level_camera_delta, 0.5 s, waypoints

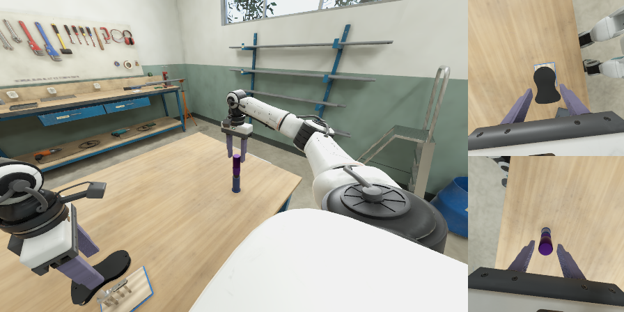R 11 399 604, 0 100 0, -82 0 57, 59. L -325 406 164, 0 100 0, 66 0 -75, 72. Base. Head -56 33. Camera 610, 0 55 84, 100 0 0

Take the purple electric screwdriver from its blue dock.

R500577500500500500505 L500500500500500500500 B500500500
